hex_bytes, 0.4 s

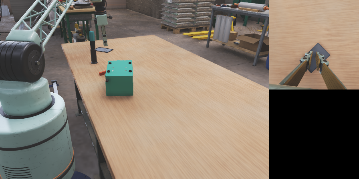R -247 476 1765, 7 99 9, 19 7 -98, 16. Base. Camera 538, 0 46 89, 100 0 0

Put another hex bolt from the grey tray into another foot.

7F18247ED7B37B5B91E87800800800
